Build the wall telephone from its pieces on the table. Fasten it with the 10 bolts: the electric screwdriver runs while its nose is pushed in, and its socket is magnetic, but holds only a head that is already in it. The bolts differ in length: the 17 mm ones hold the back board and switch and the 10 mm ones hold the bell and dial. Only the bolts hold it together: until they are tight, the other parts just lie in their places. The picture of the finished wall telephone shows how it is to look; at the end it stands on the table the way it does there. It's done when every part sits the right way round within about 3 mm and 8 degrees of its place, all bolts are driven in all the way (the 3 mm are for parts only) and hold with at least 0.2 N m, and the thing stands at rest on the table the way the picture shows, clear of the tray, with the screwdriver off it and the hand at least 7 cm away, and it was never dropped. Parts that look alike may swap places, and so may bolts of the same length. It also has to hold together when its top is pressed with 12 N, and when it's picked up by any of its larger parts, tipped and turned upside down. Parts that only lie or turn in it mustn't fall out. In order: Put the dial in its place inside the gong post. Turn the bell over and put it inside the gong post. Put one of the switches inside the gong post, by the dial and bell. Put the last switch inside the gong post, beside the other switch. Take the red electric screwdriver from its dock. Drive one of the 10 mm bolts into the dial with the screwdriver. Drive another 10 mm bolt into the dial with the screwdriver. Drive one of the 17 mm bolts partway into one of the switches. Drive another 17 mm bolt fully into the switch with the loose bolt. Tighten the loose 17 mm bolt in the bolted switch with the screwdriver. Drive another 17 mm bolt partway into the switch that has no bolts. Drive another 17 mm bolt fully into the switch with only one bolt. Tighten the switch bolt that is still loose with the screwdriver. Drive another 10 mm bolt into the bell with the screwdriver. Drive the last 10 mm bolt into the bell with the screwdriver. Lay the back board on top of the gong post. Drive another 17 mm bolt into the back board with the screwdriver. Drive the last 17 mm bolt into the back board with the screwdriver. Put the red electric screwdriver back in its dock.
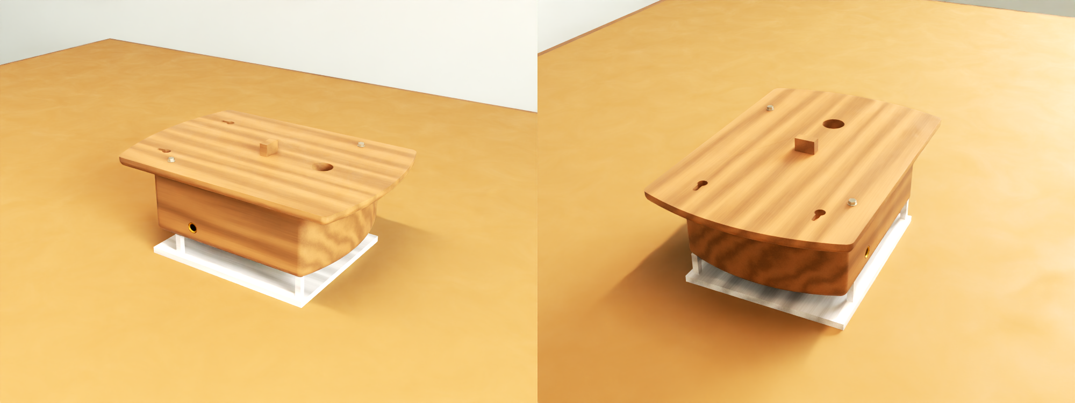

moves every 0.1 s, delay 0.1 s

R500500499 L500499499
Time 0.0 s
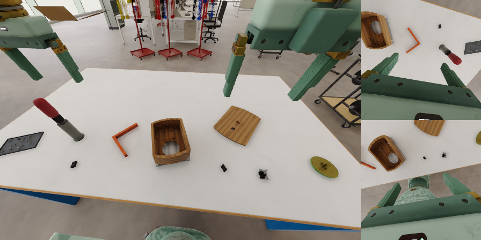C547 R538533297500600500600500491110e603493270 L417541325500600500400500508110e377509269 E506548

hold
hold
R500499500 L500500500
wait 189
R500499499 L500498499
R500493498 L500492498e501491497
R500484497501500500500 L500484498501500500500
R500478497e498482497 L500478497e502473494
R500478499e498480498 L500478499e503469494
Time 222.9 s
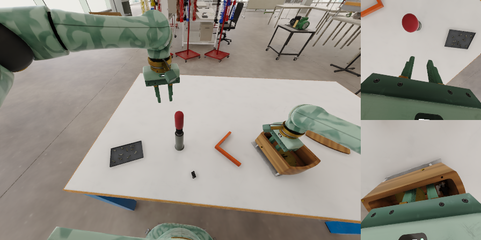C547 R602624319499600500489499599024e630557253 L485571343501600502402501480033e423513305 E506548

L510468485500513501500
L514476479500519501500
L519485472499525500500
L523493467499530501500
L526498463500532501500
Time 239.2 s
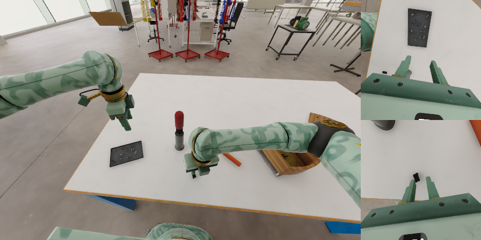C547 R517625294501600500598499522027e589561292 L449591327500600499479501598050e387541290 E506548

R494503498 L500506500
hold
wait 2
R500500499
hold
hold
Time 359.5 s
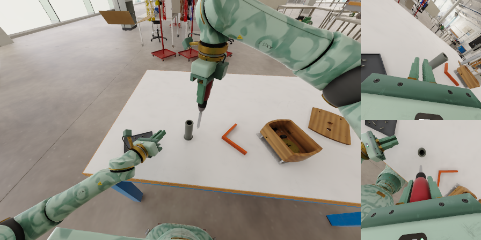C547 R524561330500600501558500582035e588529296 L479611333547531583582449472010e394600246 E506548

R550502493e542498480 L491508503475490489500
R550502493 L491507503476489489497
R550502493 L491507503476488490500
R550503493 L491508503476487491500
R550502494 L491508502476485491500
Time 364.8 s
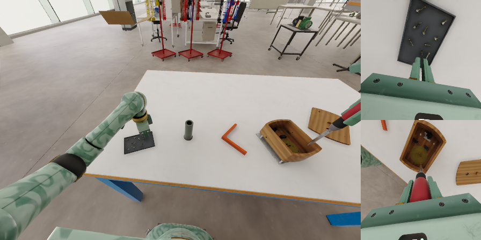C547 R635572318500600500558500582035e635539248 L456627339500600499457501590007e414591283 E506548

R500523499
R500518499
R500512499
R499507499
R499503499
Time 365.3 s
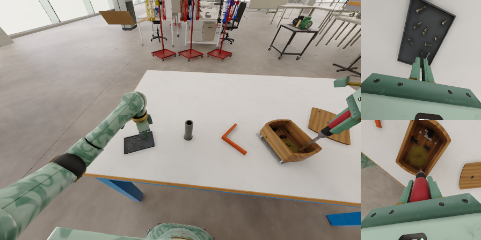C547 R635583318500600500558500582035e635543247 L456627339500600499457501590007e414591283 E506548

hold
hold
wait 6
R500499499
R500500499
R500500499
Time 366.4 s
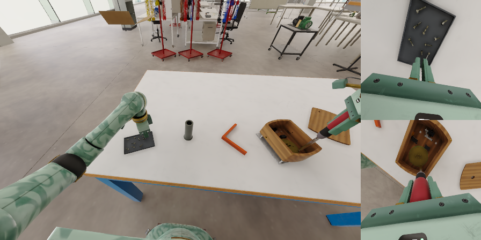C547 R635584318500600500558500582035e635543246 L456627339500600499457501590007e414591283 E506548

R499500500
R499500500
R500500499
R500500499
hold
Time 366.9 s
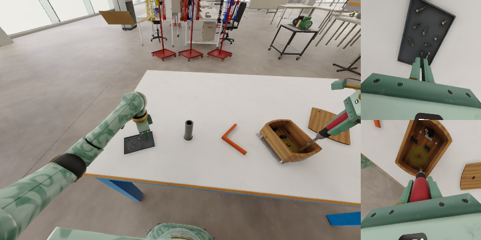C547 R635585318500600500558500582035e635544246 L456627339500600499457501590007e414591283 E506548

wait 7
R500498499
R500497499
hold
hold
hold
R500499500
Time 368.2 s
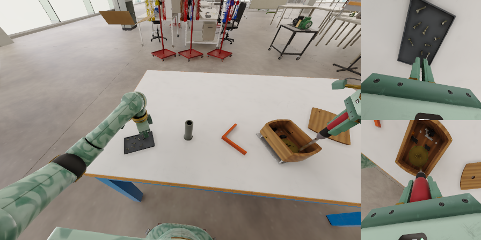C547 R635584318500600500558500582035e635544246 L456627339500600499457501590007e414591283 E506548

R500500500
R500500499
R500500499
R500501499
hold
hold
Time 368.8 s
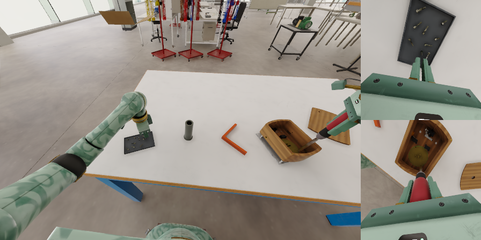C547 R635585318500600500558500582035e635544246 L456627339500600499457501590007e415591284 E506548

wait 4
R500500500
R500498500
R500496499
hold
hold
R500499499
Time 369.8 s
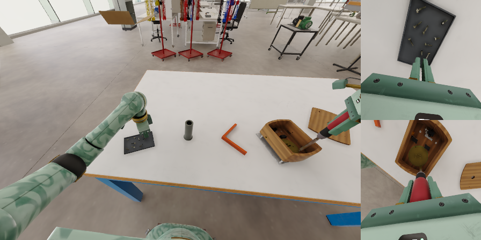C547 R635584318500600500558500582035e635543246 L456627339500600499457501590007e414591283 E506548

R500500499
R499500499
R499500499
R500500500
R500500500
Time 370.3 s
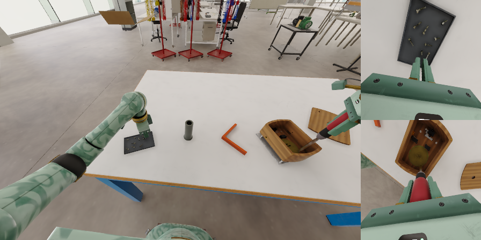C547 R635585317500600500558500582035e635544246 L456627339500600499457501590007e414591283 E506548

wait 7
R500498499
R500497500
hold
R500497500
R500498500
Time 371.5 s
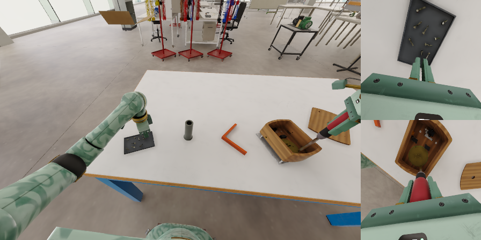C547 R635584318500600500558500582035e635544246 L456627339500600499457501590007e414591283 E506548

R500499499
R500500499
R500500499
R499500500
R499501500
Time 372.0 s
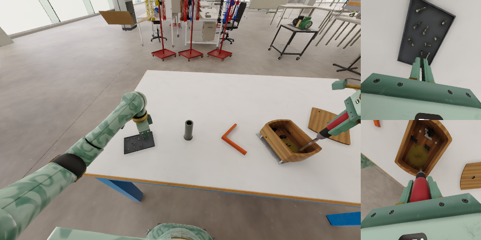C547 R635585318500600500558500582035e635544246 L456627339500600499457501590007e414591284 E506548

hold
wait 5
R500500499
R500498499
R500496499
R499496499
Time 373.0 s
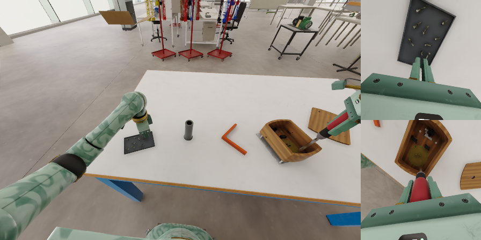C547 R635584318500600500558500582035e635544246 L456627339500600499457501590007e414591283 E506548

hold
hold
R500500499
hold
R500500499
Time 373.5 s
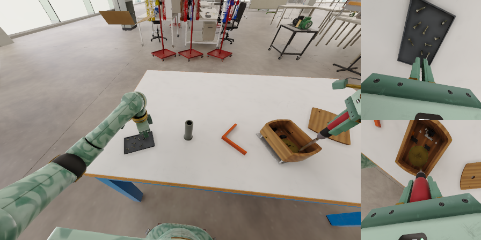C547 R635584317500600500558500582035e635544246 L456627339500600499457501590007e414591283 E506548

R500500500
R499500500
hold
hold
hold
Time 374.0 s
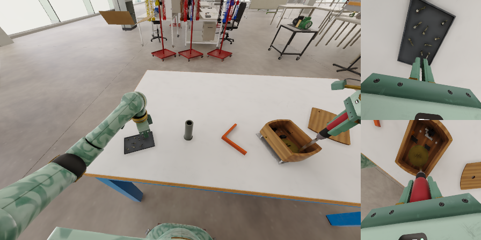C547 R635585318501600500558500582035e635544246 L456627339500600499457501590007e414591284 E506548

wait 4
R500498499
R500497500
R500496501
R499497501
hold
R500500500
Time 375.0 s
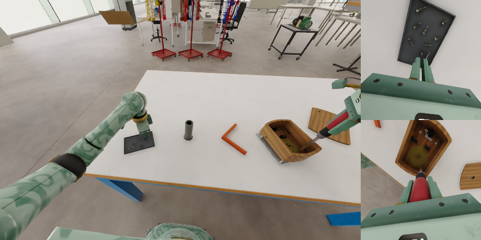C547 R635584318500600500558500582035e635544246 L456627339500600499457501590007e414591283 E506548

R500500499
R500500499
R500500499
R500501500
hold
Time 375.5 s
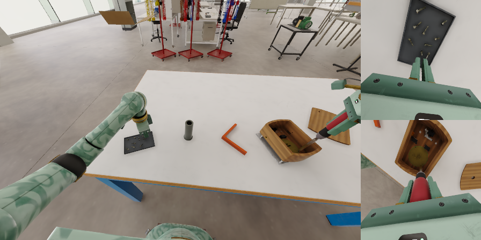C547 R635585318500600500558500582035e635544246 L456627339500600499457501590007e414591284 E506548

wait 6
R500499499
R500497499
R499496499
R498497499
hold
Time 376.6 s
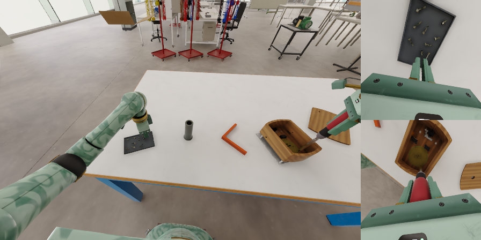C547 R635584318500600500558500582035e635544246 L456627339500600499457501590007e414591283 E506548

R499500499
R500500499
R500500499
R500500499
R500500499
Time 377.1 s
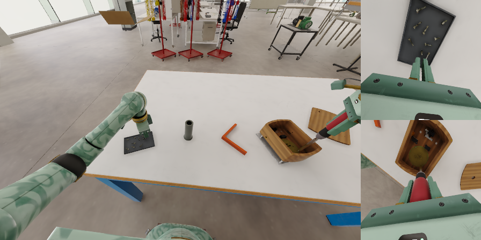C547 R635585318500600500558500582035e635544246 L456627339500600499457501590007e414591283 E506548

hold
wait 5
R499499499
R499501499
R500503499
R500504500
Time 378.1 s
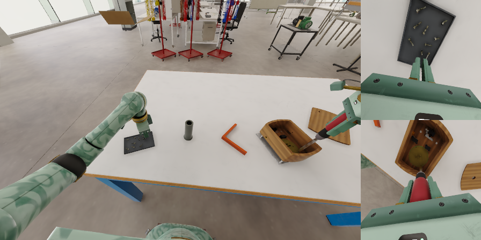C547 R635586318500600500558500582035e635544246 L456627339500600499457501590007e414591283 E506548

R499504500
R499505500
hold
hold
hold
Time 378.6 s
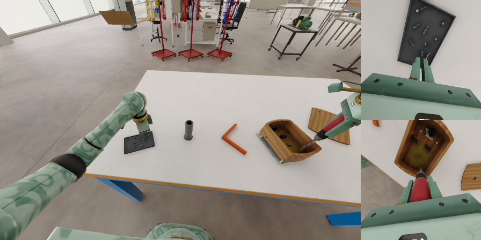C547 R635587318501600500558500582035e635544246 L456627339500600499457501590007e415591284 E506548

hold
R500504499
hold
hold
R500504500 Le492492503
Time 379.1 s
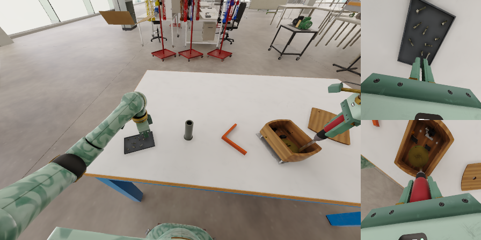C547 R635587318501600500558499582035e635545246 L456627339500600499457501590007e415592284 E506548

Le483482508
Le479477511
Le481475511
R500504500 Le483474511
Le485474510
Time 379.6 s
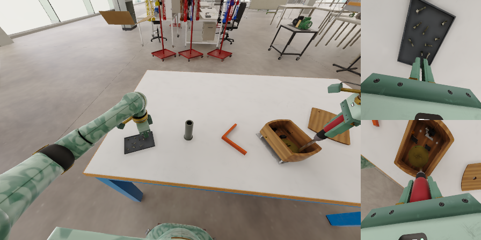C547 R635587318501600500558500582035e635545246 L456627339499600499457500590007e407582288 E506548

Le488474510
R500504500 Le490473510
Le493481507
hold
hold
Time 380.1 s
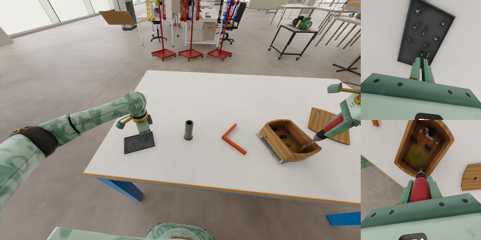C547 R635588318501600500558500582035e635545246 L456627339500600499457500590007e401569293 E506548

R500504499
hold
hold
R500504500
hold
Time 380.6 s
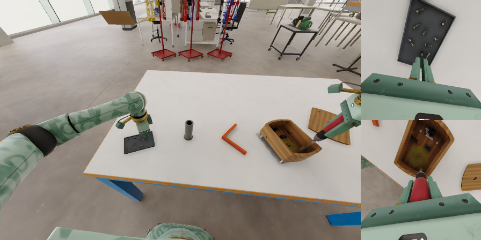C547 R635588318501600500558499582035e635545246 L456627339500600499457501590007e401569293 E506548

R500505500
hold
hold
hold
hold
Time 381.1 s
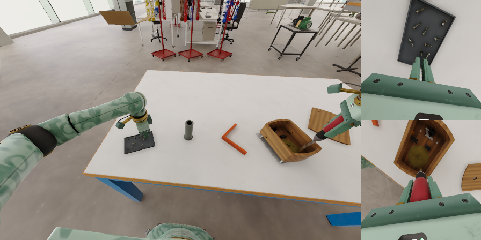C547 R635588318501600500558500582035e635545246 L456627339500600499457501590007e401569293 E506548

hold
hold
hold
hold
hold
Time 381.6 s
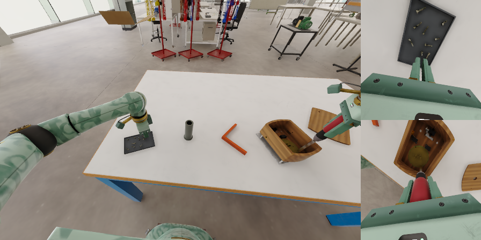C547 R635588318500600500558500582035e635545246 L456627339500600499457501590007e401569293 E506548

R499505499
hold
hold
R500504500
R500505500
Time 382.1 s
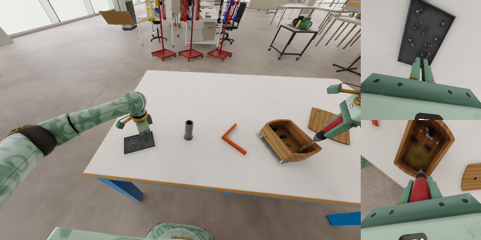C547 R635588318501600500557499582035e636545246 L456627339500600499457501590007e401569293 E506548

hold
hold
hold
hold
hold
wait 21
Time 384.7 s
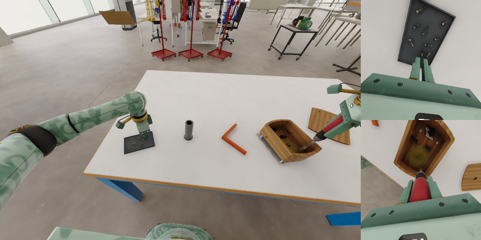C547 R635588318501600500558499582035e636545246 L456627339500600499457501590007e401569293 E506548

hold
hold
hold
hold
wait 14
L500500500500498500510
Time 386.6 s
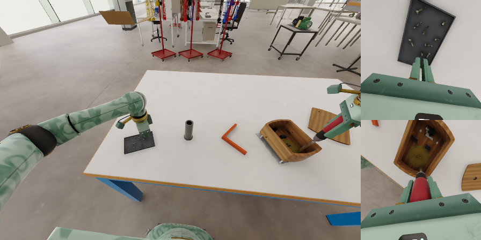C547 R635588318501600500558499582035e636545246 L456627339500600499457501590007e401569293 E506548

L500500499500486500500
L499501499500474500500
L499501499500469500500
L499501498500467500500
L499501498500466500500
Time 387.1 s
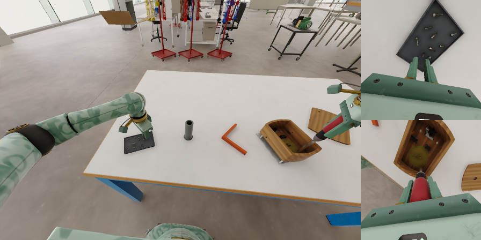C547 R635588318501600500558499582035e636545246 L455628339500600500421500562017e400568293 E506548

L498501498500466500500
L498501498500467500500
L499501498500467500500
L500501498500467500500
L499501498500467500500
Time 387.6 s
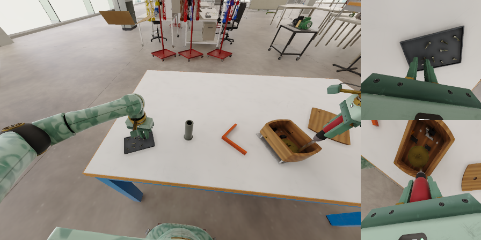C547 R635588318501600500558499582035e636545246 L455628337500600500400500508017e399567293 E506548

L499502498500467500500
L499502498500467500500
L499501498500468500500
L499501498500472500500
L499501498500480500500
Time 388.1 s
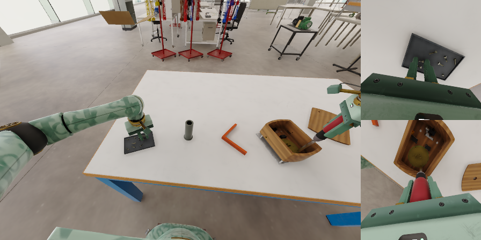C547 R635588318501600500558499582035e636545246 L454629336500600501414500449017e398565292 E506548

L500500499500488500500
L501499500500494500500
hold
L500500500
hold
hold
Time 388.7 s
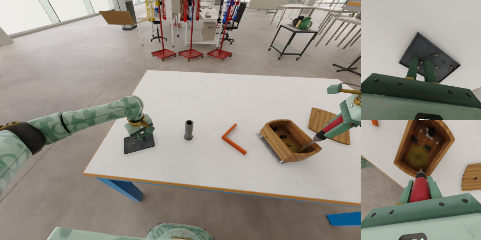C547 R635588318501600500558499582035e636545246 L453629336500600501424500435017e397565292 E506548

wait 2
L501502500
L501504500
L501505500
L500505500
L500504500
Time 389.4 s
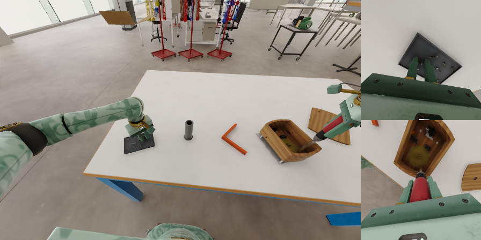C547 R635588318501600500558499582035e636545246 L454631336500600501424500436017e397566292 E506548

L500503500
hold
hold
L501500500500500500497
L501500500500500500496
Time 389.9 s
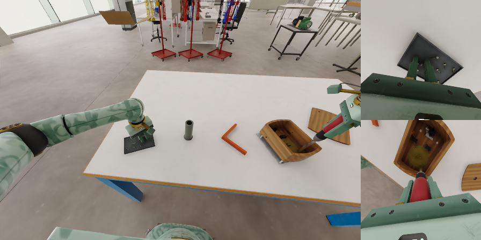C547 R635588318501600500558499582035e636545246 L454632336500600501424500435017e398566292 E506548

L501500500500500500497
hold
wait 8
L503500499
L506499496
L505499496
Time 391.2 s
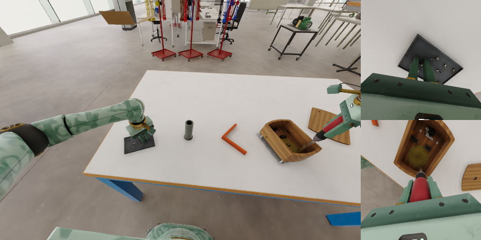C547 R635588318501600500558499582035e636545246 L455632335500600501424500435013e398567292 E506548

L503499498
hold
L501500500500500500506
hold
hold
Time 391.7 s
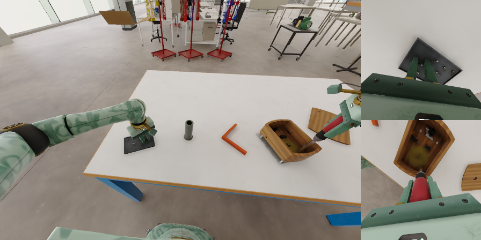C547 R635588318501600500558499582035e636545246 L456632334500600501424501435019e398567292 E506548

hold
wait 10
L500497500500502500497
L500490500500505500508
L501488501499512500497
L501493502499522500500
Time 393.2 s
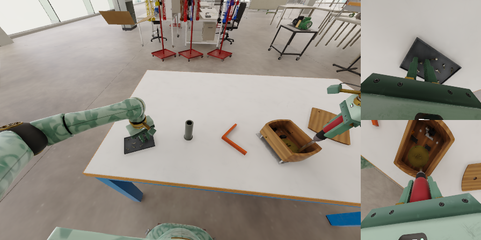C547 R635588318501600500558499582035e636545246 L456629334500600501420501440017e398566292 E506548

L502497503500530500497
L502498503500533500500
L502499502500533500500
L502499502500533500500
L501499503500533500500
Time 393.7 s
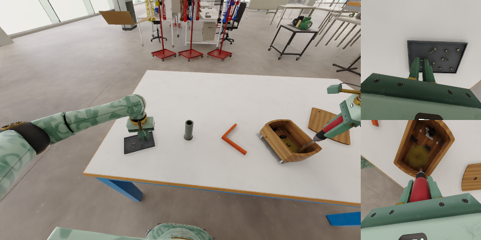C547 R635588318501600500558499582035e635545246 L456628336501600500400501494010e399566293 E506548

L501499503500533500500
L502499503500533500503
L502498503500533500503
L502498503500532500503
L502498502500529500497
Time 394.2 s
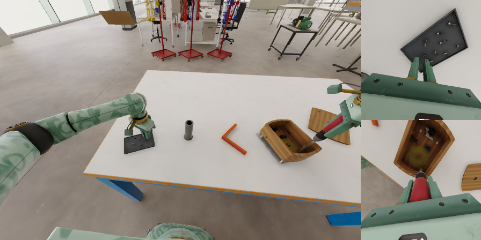C547 R635588318501600500558499582035e635545246 L457627338501600499416501555013e400567294 E506548

L501499502500523500500
L501500501501513500500
L501500501501505500500
L500500500500502501500
hold
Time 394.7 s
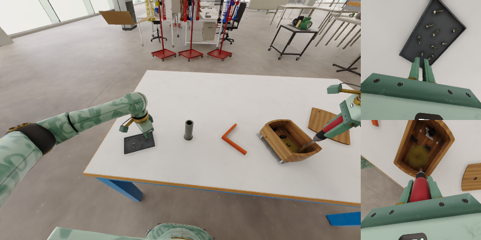C547 R635588318501600500558499582035e636545246 L457627338500600500436500577009e401568294 E506548

L500500500500500500503
L500499500500499500503
L501499500500499500497
L501500500500500500500
hold
